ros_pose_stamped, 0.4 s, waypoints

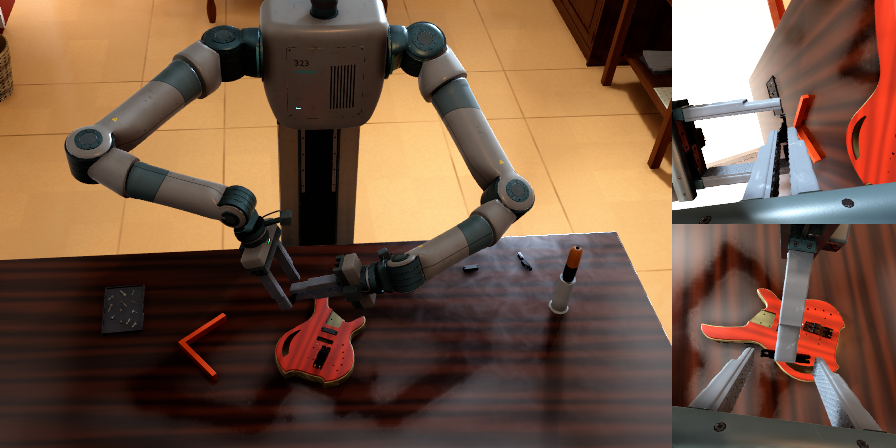R 566 -108 161, 11 41 -91, 97 -25 0, 76. L 571 -89 160, -22 -88 -42, 10 41 -91, 11. Base. Camera 1805 -134 1547, -72 7 -69, 8 100 3
right_pose: {position: {x: 0.5661, y: -0.1080, z: 0.1608}, orientation: {x: -0.772, y: -0.598, z: -0.172, w: 0.132}}
right_gripper: {position: 0.0763}
left_pose: {position: {x: 0.5707, y: -0.0886, z: 0.1597}, orientation: {x: -0.101, y: -0.836, z: 0.536, w: 0.066}}
left_gripper: {position: 0.0108}
base: {forward: 0.0000, left: 0.0000, turn_left: 0.000}

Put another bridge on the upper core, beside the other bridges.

right_pose: {position: {x: 0.5663, y: -0.1075, z: 0.1593}, orientation: {x: -0.772, y: -0.598, z: -0.172, w: 0.131}}
right_gripper: {position: 0.0363}
left_gripper: {position: 0.0000}
base: {forward: 0.0000, left: -0.0001, turn_left: 0.000}
